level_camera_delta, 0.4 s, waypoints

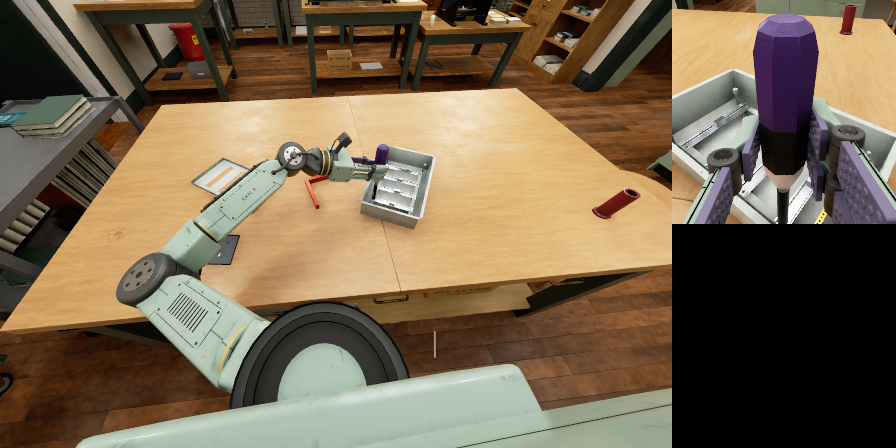R 117 418 501, 92 29 24, 26 -1 -97, 30. Base. Head -8 54. Camera 1323, 0 81 59, 100 0 0

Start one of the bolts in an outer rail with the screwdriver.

R499502499500500500470 B500500500
